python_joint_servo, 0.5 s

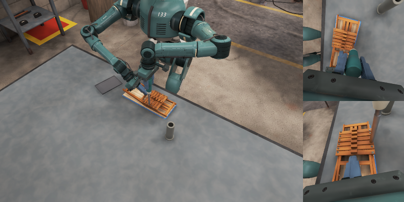R joints 73 18 -98 95 -82 35 -35, 378 128 809, -13 72 -68, 98 18 1, 0. L joints 110 46 -104 109 -77 86 -30, 431 190 958, -1 1 -100, 100 1 -1, 34. Torso joints 333. Base. Camera 1038 621 1704, -53 -37 -76, -57 82 0
right.servo_j([1.271, 0.320, -1.714, 1.665, -1.437, 0.619, -0.617])
right.gripper.move(0.000)
left.servo_j([1.920, 0.805, -1.818, 1.895, -1.345, 1.506, -0.517])
left.gripper.move(0.034)
torso.move(0.333)
base.move(0.000, 0.000, 0.000)

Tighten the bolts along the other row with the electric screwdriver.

right.servo_j([1.269, 0.317, -1.718, 1.659, -1.438, 0.623, -0.618])
left.servo_j([1.924, 0.809, -1.812, 1.895, -1.338, 1.510, -0.520])
left.gripper.move(0.000)
